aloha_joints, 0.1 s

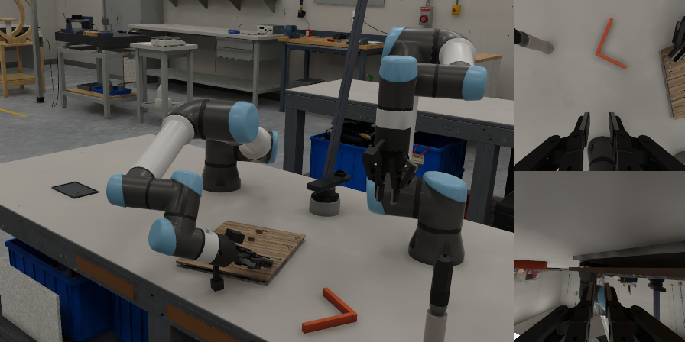R joints 28 67 39 48 45 22, 514 171 53, -85 34 -39, -35 -94 -5, 14. L joints -25 -25 120 96 90 -25, 399 432 271, 1 1 -100, 0 -100 -1, 28. Camera 1555 1042 698, -72 -62 -29, -66 75 3
[-0.432, -0.434, 2.101, 1.670, 1.573, -0.432, 0.32, 0.494, 1.162, 0.672, 0.844, 0.782, 0.387, 0.17]

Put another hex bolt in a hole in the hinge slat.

[-0.433, -0.434, 2.101, 1.670, 1.572, -0.433, 0.32, 0.481, 1.099, 0.729, 0.858, 0.793, 0.356, 0.22]
